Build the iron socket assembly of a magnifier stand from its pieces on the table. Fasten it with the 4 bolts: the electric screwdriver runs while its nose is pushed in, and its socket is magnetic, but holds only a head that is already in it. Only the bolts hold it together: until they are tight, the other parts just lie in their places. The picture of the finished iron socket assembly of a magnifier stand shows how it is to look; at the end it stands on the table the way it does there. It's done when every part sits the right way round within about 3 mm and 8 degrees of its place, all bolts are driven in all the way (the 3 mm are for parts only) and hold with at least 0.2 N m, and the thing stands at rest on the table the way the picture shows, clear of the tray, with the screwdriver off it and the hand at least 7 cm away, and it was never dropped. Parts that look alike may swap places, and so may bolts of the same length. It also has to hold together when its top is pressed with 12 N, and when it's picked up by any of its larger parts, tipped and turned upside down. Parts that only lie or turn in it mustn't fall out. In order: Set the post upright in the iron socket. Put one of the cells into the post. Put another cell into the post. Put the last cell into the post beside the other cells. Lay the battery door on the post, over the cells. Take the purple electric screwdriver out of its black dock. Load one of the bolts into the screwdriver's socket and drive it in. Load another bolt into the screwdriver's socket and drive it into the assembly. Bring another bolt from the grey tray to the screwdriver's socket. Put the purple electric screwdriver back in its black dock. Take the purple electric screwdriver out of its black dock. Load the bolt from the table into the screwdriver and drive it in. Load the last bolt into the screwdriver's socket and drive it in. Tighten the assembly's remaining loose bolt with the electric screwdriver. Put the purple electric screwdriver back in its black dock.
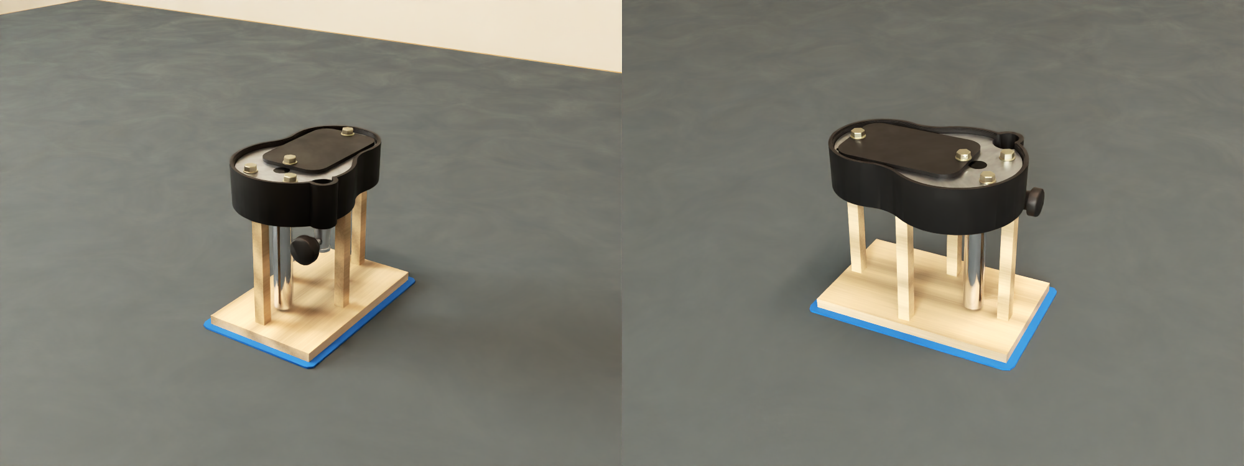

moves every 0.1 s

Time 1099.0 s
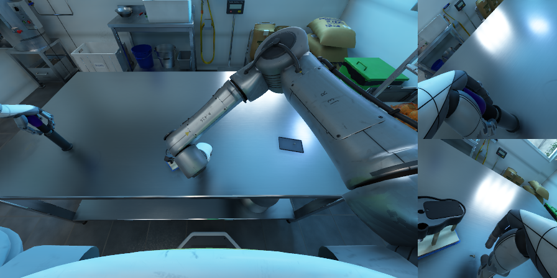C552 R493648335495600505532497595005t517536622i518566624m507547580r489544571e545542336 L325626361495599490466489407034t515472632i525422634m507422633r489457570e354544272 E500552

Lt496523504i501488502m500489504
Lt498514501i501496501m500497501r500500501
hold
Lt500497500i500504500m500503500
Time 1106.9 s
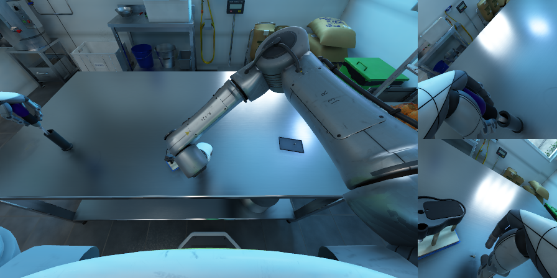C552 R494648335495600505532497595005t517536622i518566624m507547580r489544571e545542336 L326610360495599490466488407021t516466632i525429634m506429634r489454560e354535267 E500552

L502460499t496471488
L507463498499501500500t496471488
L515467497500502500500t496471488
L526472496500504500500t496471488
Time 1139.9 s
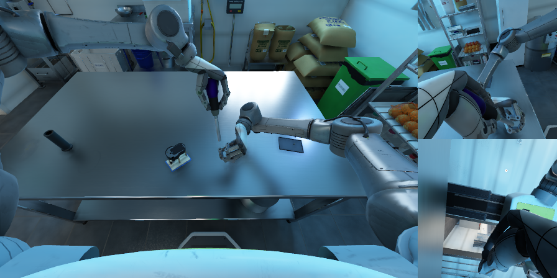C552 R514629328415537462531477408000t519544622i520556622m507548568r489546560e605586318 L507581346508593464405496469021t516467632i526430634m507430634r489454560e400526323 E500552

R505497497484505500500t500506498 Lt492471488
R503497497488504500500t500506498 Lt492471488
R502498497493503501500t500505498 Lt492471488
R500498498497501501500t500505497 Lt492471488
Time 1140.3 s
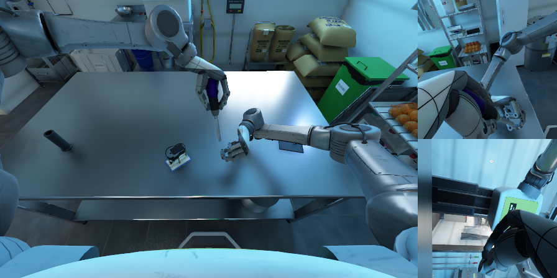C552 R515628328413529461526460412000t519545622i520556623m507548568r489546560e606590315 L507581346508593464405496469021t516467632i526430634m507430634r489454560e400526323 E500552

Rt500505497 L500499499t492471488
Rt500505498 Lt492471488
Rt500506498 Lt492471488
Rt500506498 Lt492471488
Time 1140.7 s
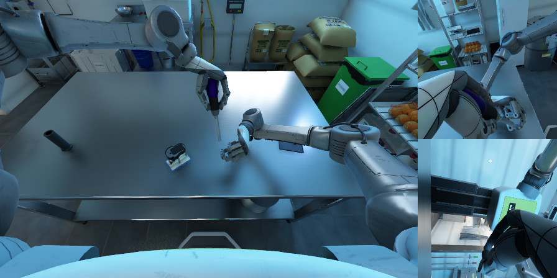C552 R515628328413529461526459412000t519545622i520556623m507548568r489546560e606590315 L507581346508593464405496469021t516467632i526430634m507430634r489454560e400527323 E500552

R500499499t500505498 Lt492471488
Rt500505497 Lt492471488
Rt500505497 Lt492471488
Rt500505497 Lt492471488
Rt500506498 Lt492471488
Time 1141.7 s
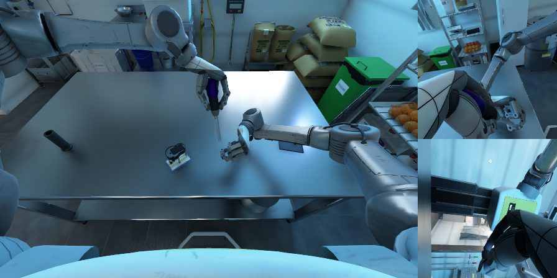C552 R515628328413529461526459412000t519545622i520556623m507548568r489546560e606590315 L507581346508593464405496469021t516467632i526430634m507430634r489454560e400527323 E500552

Rt500505498 Lt492471488
Rt500506498 Lt492471488
Rt500506498 Lt492471488
Rt500505498 Lt492471488
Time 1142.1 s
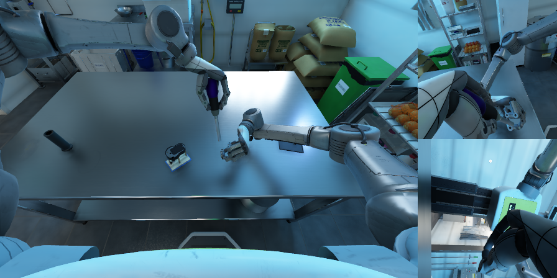C552 R515628328413529461526459412000t519545622i520556623m507548568r489546560e606590315 L507581346508593464405496469021t516467632i526430634m507430634r489454560e400527323 E500552

Rt500505497 Lt492471488
Rt500505497 Lt492471488
Rt500505497 Lt492471488
Rt500506498 Lt492471488
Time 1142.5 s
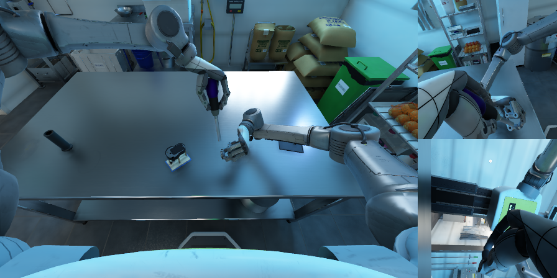C552 R515628328413529461526459412000t519544622i520556622m507548568r489546560e606590315 L507581346508593464405496469021t516467632i526430634m507430634r489454560e400527323 E500552

Rt500506498 Lt492471488
Rt500506498 Lt492471488
Rt500505498 Lt492471488
Rt500505497 Lt492471488
Rt500505497 Lt492471488
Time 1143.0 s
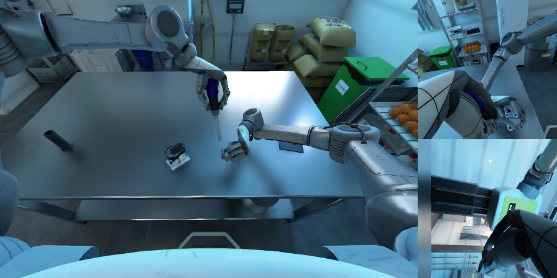C552 R515628328413529461526459412000t519544622i520556623m507548568r489546560e606590315 L507581346508593464405496469021t516467632i526430634m507430634r489454560e400527323 E500552

Rt500505497 Lt492471488
Rt500506498 Lt492471488
Rt500506498 Lt492471488
Rt500506498 Lt492471488
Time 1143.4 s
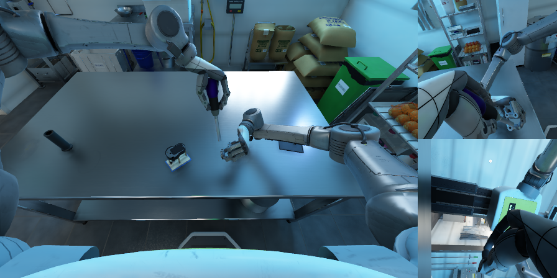C552 R515628328413529461526459412000t519545622i520556623m507548568r489546560e606590315 L507581346508593464405496469021t516467632i526430634m507430634r489454560e400527323 E500552

Rt500505498 Lt492471488
Rt500505497 Lt492471488
Rt500505497 Lt492471488
Rt500505497 Lt492471488
Rt500506498 Lt492471488
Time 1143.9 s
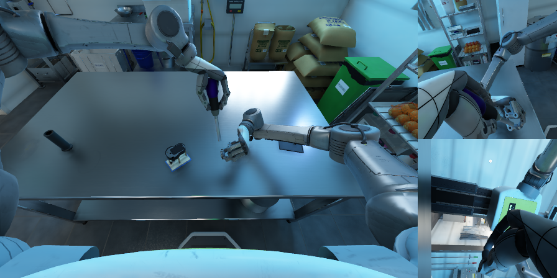C552 R515628328413529461526459412000t519544622i520556622m507548568r489546560e606590315 L507581346508593464405496469021t516467632i526430634m507430634r489454560e400527323 E500552

Rt500506498 Lt492471488
Rt500506498 Lt492471488
Rt500505498 Lt492471488
Rt500505497 Lt492471488
Rt500505497 Lt492471488
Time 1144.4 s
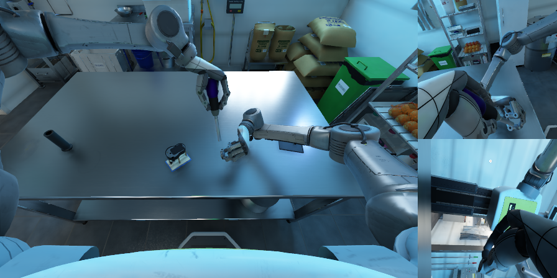C552 R515628328413529461526459412000t519544622i520556623m507548568r489546560e606590315 L507581346508593464405496469021t516467632i526430634m507430634r489454560e400527323 E500552

Rt500505498 Lt492471488
Rt500506498 Lt492471488
Rt500506498 Lt492471488
Rt500505498 Lt492471488
Rt500505497 Lt492471488
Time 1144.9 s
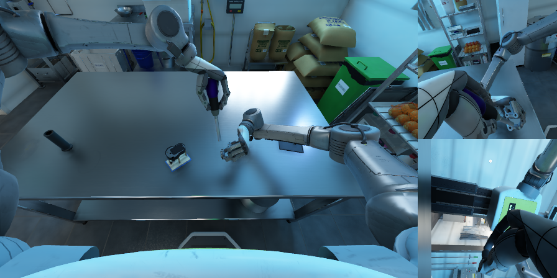C552 R515628328413529461526459412000t519545622i520556623m507548568r489546560e606590315 L507581346508593464405496469021t516467632i526430634m507430634r489454560e400527323 E500552

Rt500505497 Lt492471488
Rt500505497 Lt492471488
Rt500506498 Lt492471488
Rt500506498 Lt492471488
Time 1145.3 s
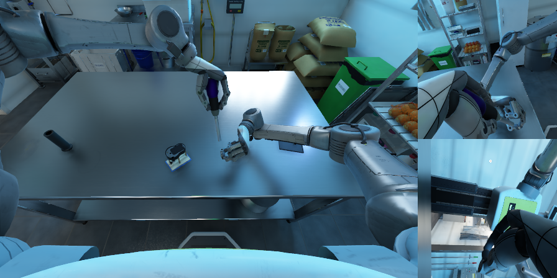C552 R515628328413529461526459412000t519544622i520556622m507548568r489546560e606590315 L507581346508593464405496469021t516467632i526430634m507430634r489454560e400527323 E500552

Rt500506498 Lt492471488
Rt500505498 Lt492471488
Rt500505497 Lt492471488
Rt500505497 Lt492471488
Rt500505497 Lt492471488
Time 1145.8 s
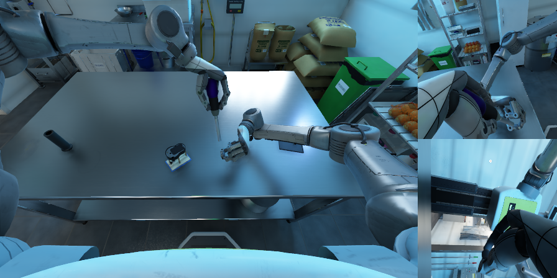C552 R515628328413529461526459412000t519544622i520556622m507548568r489546560e606590315 L507581346508593464405496469021t516467632i526430634m507430634r489454560e400527323 E500552

Rt500506498 Lt492471488
Rt500506498 Lt492471488
Rt500506498 Lt492471488
Rt500505498 Lt492471488
Rt500505497 Lt492471488
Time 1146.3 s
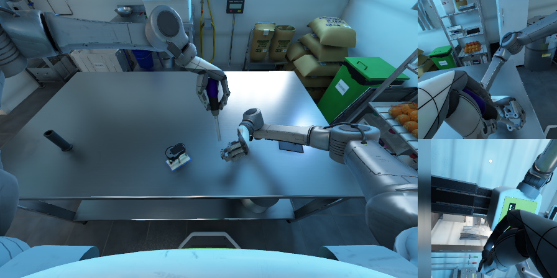C552 R515628328413529461526459412000t519545622i520556623m507548568r489546560e606590315 L507581346508593464405496469021t516467632i526430634m507430634r489454560e400527323 E500552

Rt500505497 Lt492471488
Rt500505497 Lt492471488
Rt500506498 Lt492471488
Rt500506498 Lt492471488
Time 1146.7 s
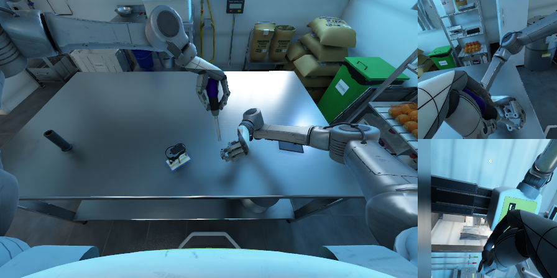C552 R515628328413529461526459412000t519544622i520556622m507548568r489546560e606590315 L507581346508593464405496469021t516467632i526430634m507430634r489454560e400527323 E500552

Rt500506498 Lt492471488
Rt500505498 Lt492471488
Rt500505497 Lt492471488
Rt500505497 Lt492471488
Rt500505497 Lt492471488
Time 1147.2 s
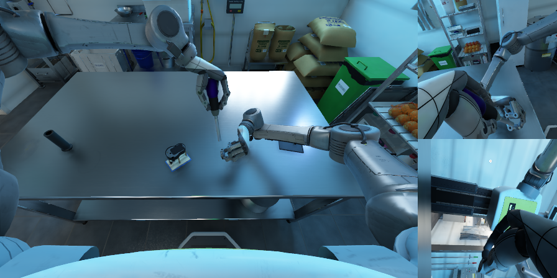C552 R515628328413529461526459412000t519544622i520556622m507548568r489546560e606590315 L507581346508593464405496469021t516467632i526430634m507430634r489454560e400527323 E500552

Rt500506498 Lt492471488
Rt500506498 Lt492471488
Rt500506498 Lt492471488
Rt500505498 Lt492471488
Rt500505497 Lt492471488
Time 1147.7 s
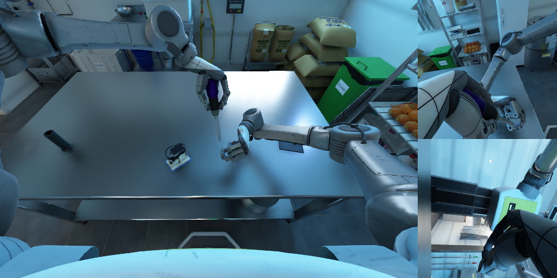C552 R515628328413529461526459412000t519545622i520556623m507548568r489546560e606590315 L507581346508593464405496469021t516467632i526430634m507430634r489454560e400527323 E500552

Rt500505497 Lt492471488
Rt500505497 Lt492471488
Rt500506498 Lt492471488
Rt500506498 Lt492471488
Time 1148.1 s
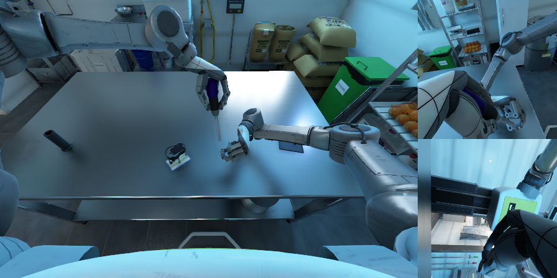C552 R515628328413529461526459412000t519544622i520556622m507548568r489546560e606590315 L507581346508593464405496469021t516467632i526430634m507430634r489454560e400527323 E500552

Rt500506498 Lt492471488
Rt500505498 Lt492471488
Rt500505497 Lt492471488
Rt500505497 Lt492471488
Rt500505497 Lt492471488
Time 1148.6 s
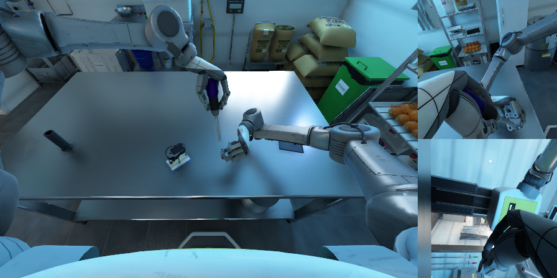C552 R515628328413529461526459412000t519544622i520556622m507548568r489546560e606590315 L507581346508593464405496469021t516467632i526430634m507430634r489454560e400527323 E500552

Rt500506498 Lt492471488
Rt500506498 Lt492471488
Rt500506498 Lt492471488
Rt500505498 Lt492471488
Rt500505497 Lt492471488
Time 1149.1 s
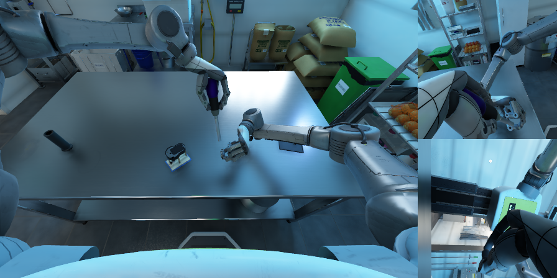C552 R515628328413529461526459412000t519545622i520556623m507548568r489546560e606590315 L507581346508593464405496469021t516467632i526430634m507430634r489454560e400527323 E500552

Rt500505497 Lt492471488
Rt500505498 Lt492471488
Rt500506498 Lt492471488
Rt500506498 Lt492471488
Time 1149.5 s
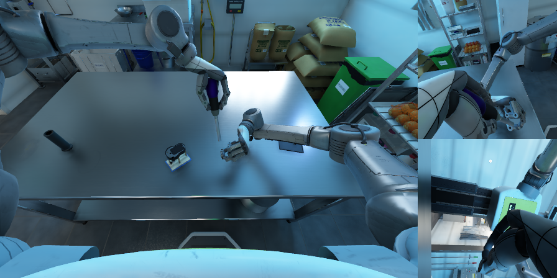C552 R515628328413529461526459412000t519545622i520556623m507548568r489546560e606590315 L507581346508593464405496469021t516467632i526430634m507430634r489454560e400527323 E500552

Rt500505498 Lt492471488
Rt500505497 Lt492471488
Rt500505497 Lt492471488
Rt500505497 Lt492471488
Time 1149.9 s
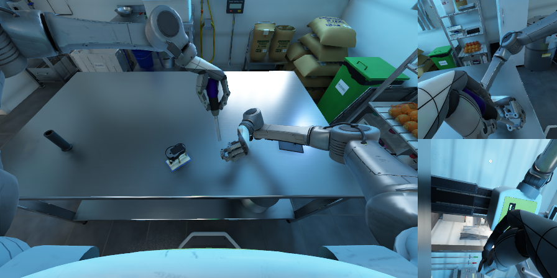C552 R515628328413529461526459412000t519544622i520556622m507548568r489546560e606590315 L507581346508593464405496469021t516467632i526430634m507430634r489454560e400527323 E500552

Rt500506498 Lt492471488
Rt500506498 Lt492471488
Rt500506498 Lt492471488
Rt500505498 Lt492471488
Rt500505497 Lt492471488
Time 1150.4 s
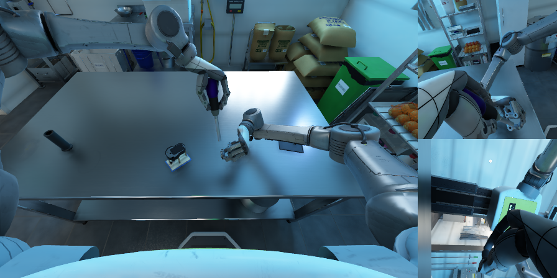C552 R515628328413529461526459412000t519545622i520556623m507548568r489546560e606590315 L507581346508593464405496469021t516467632i526430634m507430634r489454560e400527323 E500552

Rt500505497 Lt492471488
Rt500505497 Lt492471488
Rt500506498 Lt492471488
Rt500506498i501496498 Lt492471488
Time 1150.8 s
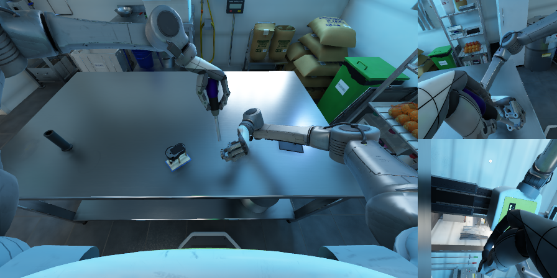C552 R515628328413529461526459412000t519544622i520556622m507548568r489546560e606590315 L507581346508593464405496469021t516467632i526430634m507430634r489454560e400527323 E500552

Rt500506498 Lt492471488
Rt500505498 Lt492471488
Rt500505497 Lt492471488
Rt500505497 Lt492471488
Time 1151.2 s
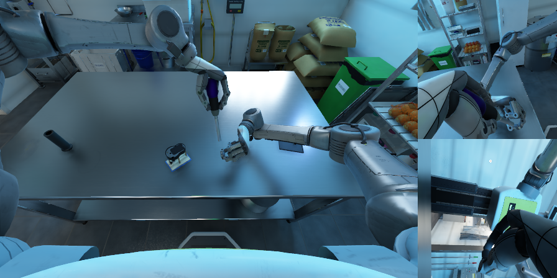C552 R515628328413529461526459412000t519545622i520556623m507548568r489546560e606590315 L507581346508593464405496469021t516467632i526430634m507430634r489454560e400527323 E500552

Rt500505497 Lt492471488
Rt500505498 Lt492471488
Rt500506498 Lt492471488
Rt500506498 Lt492471488
Rt500505498 Lt492471488
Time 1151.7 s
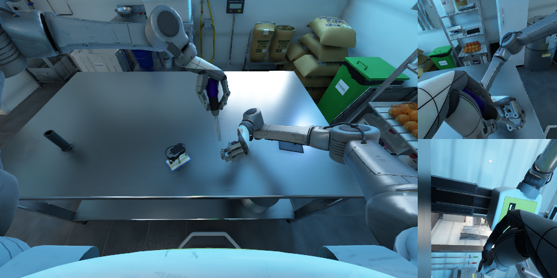C552 R515628328413529461526459412000t519545622i520556623m507548568r489546560e606590315 L507581346508593464405496469021t516467632i526430634m507430634r489454560e400527323 E500552

Rt500505497 Lt492471488
Rt500505497 Lt492471488
Rt500505498 Lt492471488
Rt500506498 Lt492471488
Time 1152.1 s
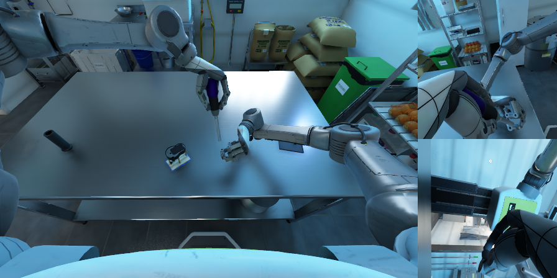C552 R515628328413529461526459412000t519544622i520556622m507548568r489546560e606590315 L507581346508593464405496469021t516467632i526430634m507430634r489454560e400527323 E500552

Rt500506498 Lt492471488
Rt500505498 Lt492471488
Rt500505497 Lt492471488
Rt500505497 Lt492471488
Rt500505497 Lt492471488
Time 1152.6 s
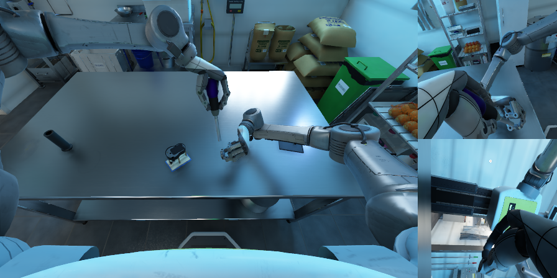C552 R515628328413529461526459412000t519545622i520556622m507548568r489546560e606590315 L507581346508593464405496469021t516467632i526430634m507430634r489454560e400527323 E500552

Rt500505498 Lt492471488
Rt500506498 Lt492471488
Rt500506498 Lt492471488
Rt500505498 Lt492471488
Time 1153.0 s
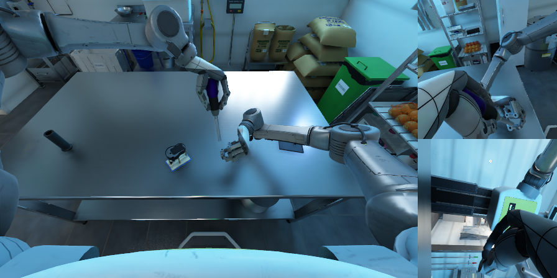C552 R515628328413529461526459412000t519545622i520556623m507548568r489546560e606590315 L507581346508593464405496469021t516467632i526430634m507430634r489454560e400527323 E500552

Lt492471488
Rt500505497 Lt492471488
Rt500505497 Lt492471488
Rt500505498 Lt492471488
Rt500506498 Lt492471488
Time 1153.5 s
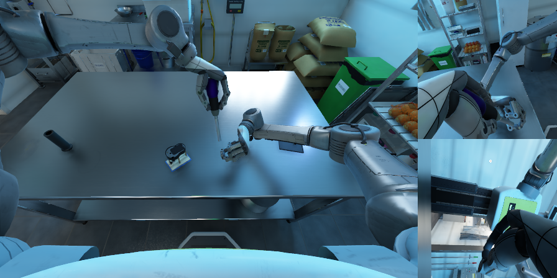C552 R515628328413529461526459412000t519544622i520556622m507548568r489546560e606590315 L507581346508593464405496469021t516467632i526430634m507430634r489454560e400527323 E500552

Rt500506498 Lt492471488
Rt500505498 Lt492471488
Rt500505497 Lt492471488
Rt500505497 Lt492471488
Lt492471488
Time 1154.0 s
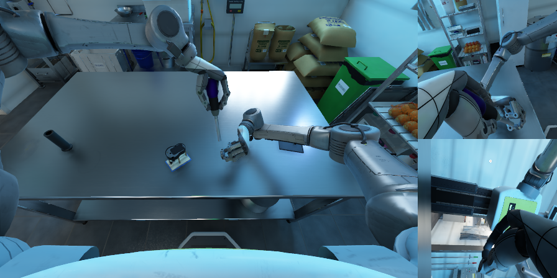C552 R515628328413529461526459412000t519545622i520556622m507548568r489546560e606590315 L507581346508593464405496469021t516467632i526430634m507430634r489454560e400527323 E500552

Rt500506498 Lt492471488
Rt500506498 Lt492471488
Rt500506498 Lt492471488
Lt492471488
Rt500505497 Lt492471488
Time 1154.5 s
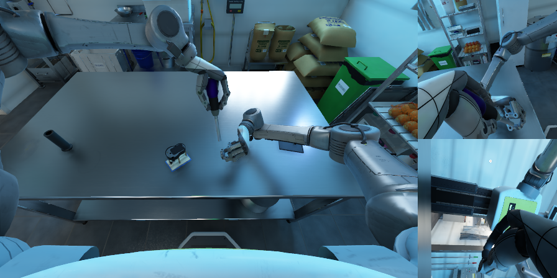C552 R515628328413529461526459412000t519545622i520557623m507548568r489546560e606590315 L507581346508593464405496469021t516467632i526430634m507430634r489454560e400527323 E500552

Rt500505497 Lt492471488
Rt500505497 Lt492471488
Lt492471488
Lt492471488
Lt492471488
Lt492471488
Lt492471488
Lt492471488
Lt492471488
Lt492471488
Lt492471488
Lt492471488
Lt492471488
Lt492471488
Lt492471488
Lt492471488
Lt492471488
Lt492471488
Lt492471488
Lt492471488
Lt492471488
Lt492471488
Lt492471488
Lt492471488
Lt492471488
Lt492471488
Lt492471488
Lt492471488
Lt492471488
Lt492471488
Lt492471488
Lt492471488
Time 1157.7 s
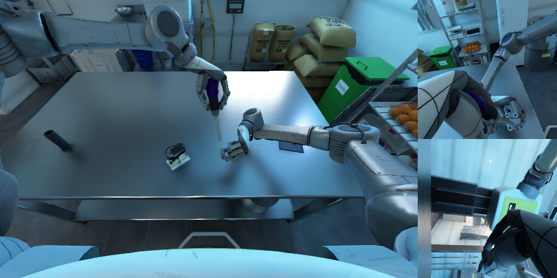C552 R515628328413529461526459412000t519544622i520556622m507548568r489546560e606590315 L507581346508593464405496469021t516467632i526430634m507430634r489454560e400527323 E500552

L500501498500502499500t492471488
L500505496501506498500t492471488
L501511494502510496500t492471488
L502517492503514494500t492471488
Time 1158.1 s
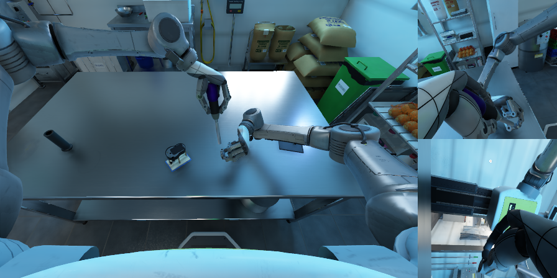C552 R515628328413529461526459412000t519544622i520556622m507548568r489546560e606590315 L507584345508593464403499477021t516467632i526430634m507430634r489454560e400531324 E500552

L502517492503514494500t492471488
L502513493503511495500t492471488
L501507495502507497500t492471488
L500502497t492471488
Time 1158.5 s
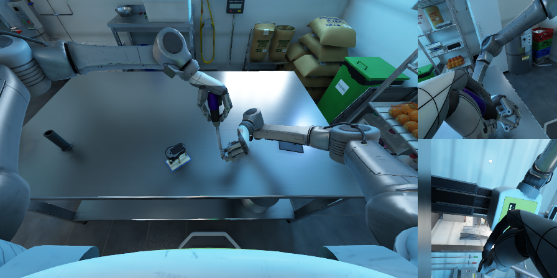C552 R515628328413529461526459412000t519544622i520556622m507548568r489546560e606590315 L508590342509594467400507494021t516467632i526430634m507430634r489454560e401540325 E500552

Lt492471488
Lt492471488
Lt492471488
Lt492471488
Lt492471488
Lt492471488
Lt492471488
Lt492471488
Lt492471488
Lt492471488
Lt492471488
Lt492471488
Lt492471488
Lt492471488
Lt492471488
Lt492471488
Lt492471488
Lt492471488
Lt492471488
Lt492471488
Lt492471488
Lt492471488
Lt492471488
Lt492471488
Lt492471488
Lt492471488
Lt492471488
Lt492471488
Lt492471488
Lt492471488
Lt492471488
Lt492471488
Lt492471488
Lt492471488
Lt492471488
Lt492471488
Lt492471488
Lt492471488
Lt492471488
Rt502506497 Lt492471488
Lt492471488
Lt492471488
L500499498500501500500t492471488
L500500498t492471488
